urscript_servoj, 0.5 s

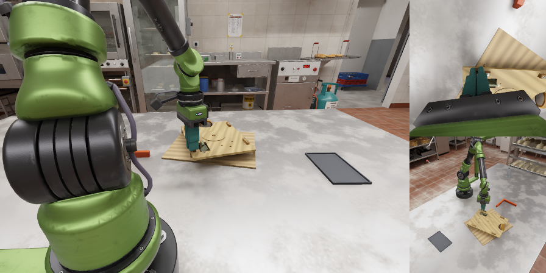R joints -17 21 -39 125 9 46 16, 314 -100 58, 0 0 -100, 90 44 0, 6. Camera -174 -122 314, 90 -2 -43, -3 -100 -1
servoj([-0.2914, 0.3701, -0.6728, 2.1837, 0.1492, 0.8078, 0.2723])
rq_move(238)

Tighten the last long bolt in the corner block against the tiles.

servoj([-0.4414, 0.4413, -0.8514, 2.1700, 0.2743, 0.8559, 0.7931])
rq_move(225)
